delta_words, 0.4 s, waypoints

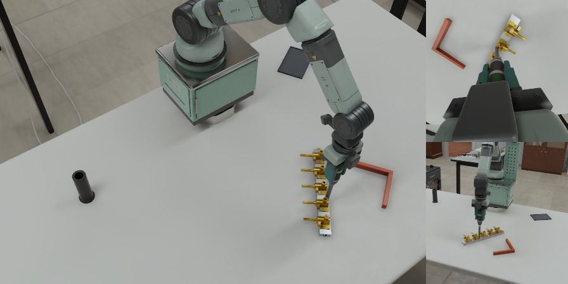R 330 1112 758, 0 100 0, -82 0 -57, 32. Camera 1276, 0 79 61, 100 0 0

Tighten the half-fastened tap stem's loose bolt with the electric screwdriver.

R left 1 up 52 near 1 tipaway 0 close 10
